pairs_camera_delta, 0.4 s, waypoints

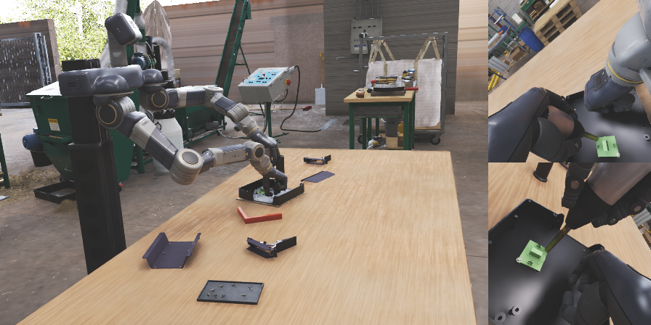R 117 134 1831, 6 97 23, 72 -20 66, 2, tips 18 35 107, 18 60 108, 6 43 74, -10 40 66, -21 39 60. L 94 8 1881, 6 97 23, -96 -1 29, 26, tips 14 -26 124, 24 -66 126, 6 -67 125, -11 -43 56, -22 -42 51. Base. Camera 580, -6 -97 -23

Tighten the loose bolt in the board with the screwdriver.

R: position x=+1 y=+0 z=+0 grip=-1 thumb thumb_x=+0 thumb_y=+0 thumb_z=+0 index index_x=+0 index_y=+0 index_z=+0 middle middle_x=+0 middle_y=+0 middle_z=+0 ring ring_x=+0 ring_y=+0 ring_z=+0 little little_x=+0 little_y=+0 little_z=+0 | L: position x=+0 y=+5 z=+3 rotation rx=+0.1 ry=-0.1 rz=+0.1 grip=-17 thumb thumb_x=+3 thumb_y=-39 thumb_z=-17 index index_x=-3 index_y=+20 index_z=-7 middle middle_x=+0 middle_y=+16 middle_z=-7 ring ring_x=+0 ring_y=+0 ring_z=+0 little little_x=+0 little_y=+0 little_z=+0 | base forward=+0 left=+0 turn_left=+0.0
